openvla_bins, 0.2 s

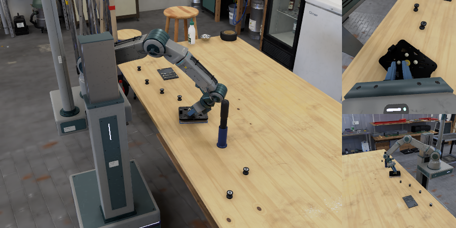R 104 -9 1795, -48 38 79, 66 -43 61, 17. Base. Camera 1006, -1 -84 -54

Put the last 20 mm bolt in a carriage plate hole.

128 126 126 128 128 128 39 128 128 128
